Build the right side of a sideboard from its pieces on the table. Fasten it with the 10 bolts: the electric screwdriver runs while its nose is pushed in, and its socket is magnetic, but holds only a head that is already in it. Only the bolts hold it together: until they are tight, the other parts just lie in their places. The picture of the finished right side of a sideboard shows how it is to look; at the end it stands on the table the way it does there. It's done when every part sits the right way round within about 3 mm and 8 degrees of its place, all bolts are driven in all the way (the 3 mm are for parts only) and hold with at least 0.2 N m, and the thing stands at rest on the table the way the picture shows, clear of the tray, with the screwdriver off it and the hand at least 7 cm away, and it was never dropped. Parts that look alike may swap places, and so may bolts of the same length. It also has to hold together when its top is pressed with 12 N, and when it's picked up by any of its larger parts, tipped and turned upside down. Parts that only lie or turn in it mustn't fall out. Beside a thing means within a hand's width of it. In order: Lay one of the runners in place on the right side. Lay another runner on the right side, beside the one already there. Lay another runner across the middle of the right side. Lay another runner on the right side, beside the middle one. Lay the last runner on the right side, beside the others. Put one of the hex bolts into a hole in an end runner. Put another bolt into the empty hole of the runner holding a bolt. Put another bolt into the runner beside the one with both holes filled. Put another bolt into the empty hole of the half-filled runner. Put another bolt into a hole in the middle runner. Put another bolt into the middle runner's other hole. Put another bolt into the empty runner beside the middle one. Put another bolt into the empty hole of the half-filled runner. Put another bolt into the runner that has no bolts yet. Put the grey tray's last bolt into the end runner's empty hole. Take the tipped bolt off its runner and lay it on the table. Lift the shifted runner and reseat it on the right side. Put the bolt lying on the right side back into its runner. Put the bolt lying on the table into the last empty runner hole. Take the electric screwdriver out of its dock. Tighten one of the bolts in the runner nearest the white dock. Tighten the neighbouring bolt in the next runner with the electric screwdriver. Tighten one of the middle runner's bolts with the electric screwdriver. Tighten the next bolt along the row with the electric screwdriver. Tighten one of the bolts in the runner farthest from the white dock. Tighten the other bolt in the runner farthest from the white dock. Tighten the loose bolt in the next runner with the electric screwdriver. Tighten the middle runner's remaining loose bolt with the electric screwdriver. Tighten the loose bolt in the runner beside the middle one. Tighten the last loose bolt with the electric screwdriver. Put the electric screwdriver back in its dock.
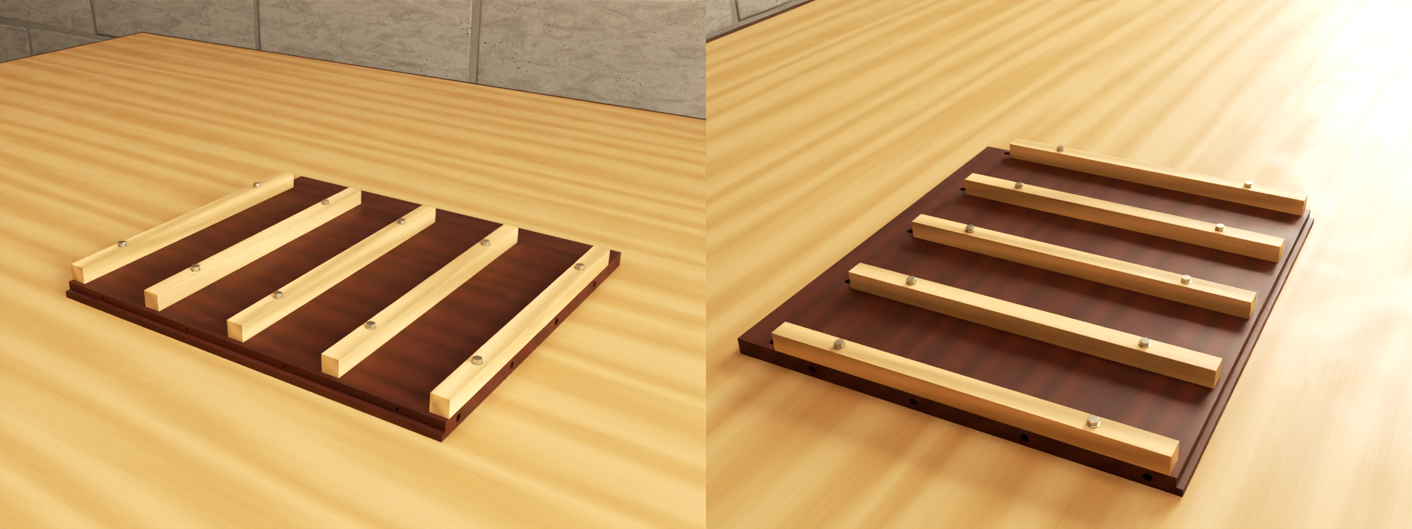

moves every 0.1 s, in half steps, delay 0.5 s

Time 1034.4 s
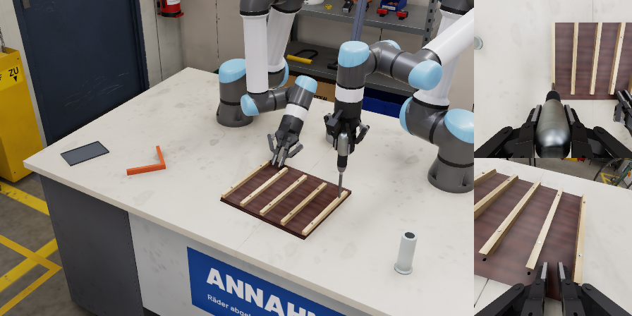C532 R529749635464572441409486539014 L573706586499600499421500562035

hold
hold
hold
L500508500
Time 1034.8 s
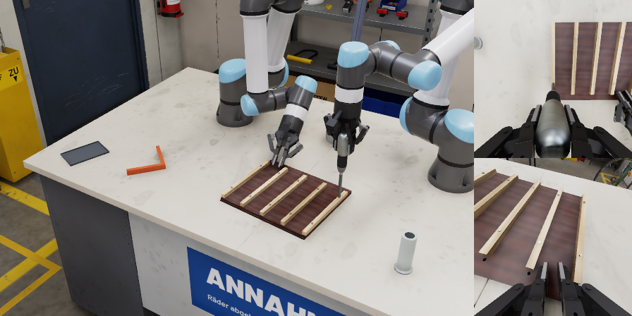C532 R529749635464572441409486539014 L573706586499600499421500562035

hold
hold
hold
hold
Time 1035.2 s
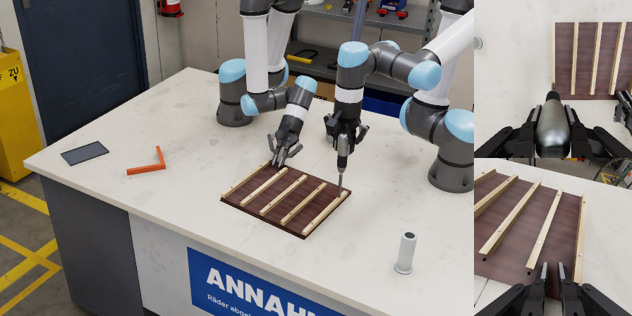C532 R529749635464572441409486539014 L573706586499600499421500562035

hold
L500508500
hold
hold
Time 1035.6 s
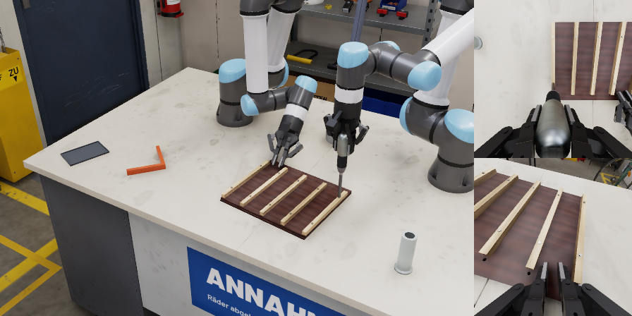C532 R529749635464572441409486539014 L573706586499600499421500562035

hold
hold
L502508499
hold
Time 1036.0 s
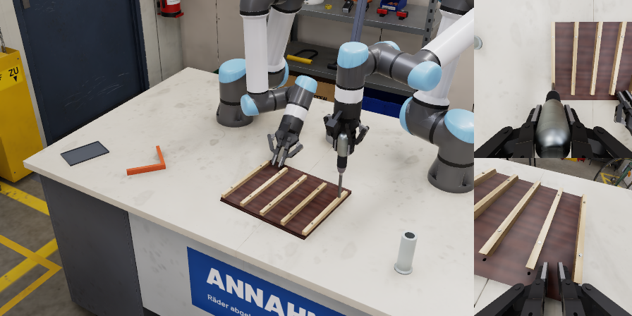C532 R529749635464572441409486539014 L573706586500600499421500562035

hold
hold
L500508500
hold
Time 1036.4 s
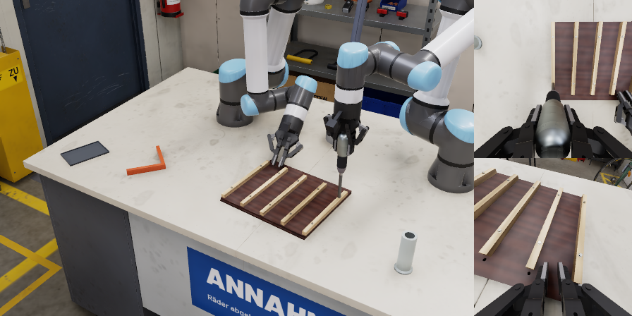C532 R529749635464572441409486539014 L573706586499600499421500562035

hold
L499508503
hold
L500508500
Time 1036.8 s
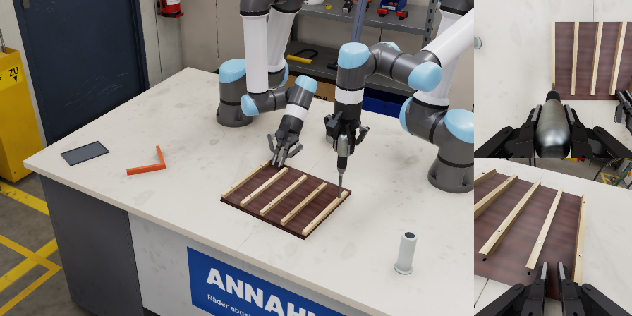C532 R529749635464572441409486539014 L573707586499600499421500562035

hold
hold
L500508500
hold
